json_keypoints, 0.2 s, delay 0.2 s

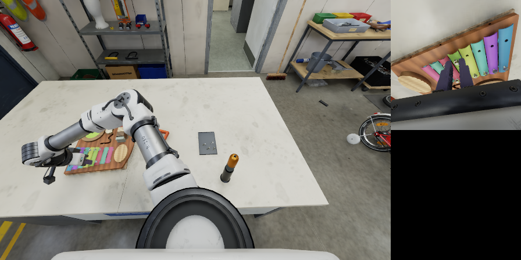R 545 509 57, 32 -2 -95, 6 100 0, 14. Base. Head 0 52. Camera 245 0 685, 62 0 -79, 0 -100 0
{"arm": {"points": [507.1, 510.9, 170.4, 544.0, 492.4, 56.5, 545.9, 525.9, 56.6]}, "base": [0.0, 0.0, 0.000], "head": [-0.001, 0.907]}

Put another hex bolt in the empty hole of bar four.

{"arm": {"points": [531.3, 466.0, 203.9, 552.6, 439.7, 87.6, 558.2, 472.8, 85.9]}, "base": [0.0, 0.2, 0.000], "head": [-0.002, 0.907]}
